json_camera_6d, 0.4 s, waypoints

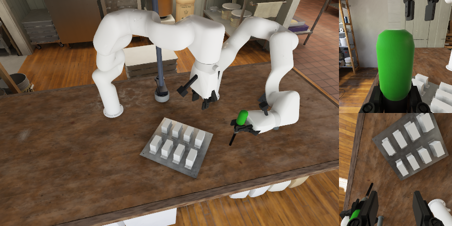R 120 -51 732, 0 70 71, -54 -60 59, 52. L 292 51 804, -96 15 -22, -26 -68 69, 29. Camera 1624, 0 -70 -71
{"right": {"position": [0.120, -0.051, 0.732], "rotation": [-0.841, 0.386, -0.379, -0.541, -0.600, 0.589], "gripper": 0.052}, "left": {"position": [0.292, 0.051, 0.804], "rotation": [0.047, -0.722, -0.690, -0.263, -0.676, 0.689], "gripper": 0.029}}

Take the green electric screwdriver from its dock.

{"right": {"position": [0.120, -0.051, 0.733], "rotation": [-0.841, 0.386, -0.380, -0.542, -0.599, 0.589], "gripper": 0.052}, "left": {"position": [0.176, 0.058, 0.823], "rotation": [0.021, -0.710, -0.704, -0.233, -0.688, 0.687], "gripper": 0.000}}
